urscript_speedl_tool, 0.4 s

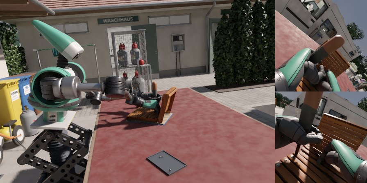R 101 439 1227, 43 86 27, 90 -39 -18, 0, tips 12 73 106, 20 24 111, 4 40 122, -11 41 118, -25 47 108. L 103 356 1253, 26 8 -96, -97 -1 -26, 1, tips 18 -35 106, 19 -60 108, 6 -43 79, -10 -40 67, -21 -38 60. Base. Camera 481, -2 22 97, 100 9 0

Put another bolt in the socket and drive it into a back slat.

speedl(in_tool([0.000, 0.000, 0.000, 0.00, 0.00, 0.00]), a=5) # right
rq_move(254) # right
set_thumb([0.000, 0.000, 0.000]) # right
set_index([0.001, -0.002, -0.002]) # right
set_middle([0.000, -0.004, -0.001]) # right
set_ring([0.000, 0.000, 0.000]) # right
set_little([0.000, 0.000, -0.001]) # right
speedl(in_tool([0.000, 0.000, 0.000, 0.00, 0.00, 0.00]), a=5) # left
rq_move(252) # left
set_thumb([0.000, 0.000, 0.000]) # left
set_index([0.000, 0.000, 0.000]) # left
set_middle([0.000, 0.002, 0.001]) # left
set_ring([0.000, 0.000, 0.000]) # left
set_little([0.000, 0.000, 0.000]) # left
set_base([0.000, 0.000, 0.000])
